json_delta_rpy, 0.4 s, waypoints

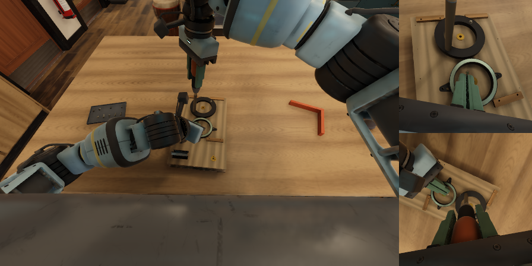R 558 19 192, -6 9 -99, 85 53 0, 36. L 484 16 49, 58 -33 -75, -50 -87 0, 2. Base. Camera 200 0 471, 51 1 -86, 1 -100 0

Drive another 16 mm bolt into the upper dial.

{"right": {"position": {"x": 7.6, "y": 3.7, "z": 0.2}, "rotation": {"roll": -0.4, "pitch": -1.3, "yaw": 29.1}, "grip": 0.00}, "left": {"position": {"x": 0.7, "y": 2.7, "z": -15.4}, "rotation": {"roll": 1.2, "pitch": 1.6, "yaw": 0.4}, "grip": 0.00}, "base": {"forward": 0.0, "left": 0.1, "turn_left": 0.0}}
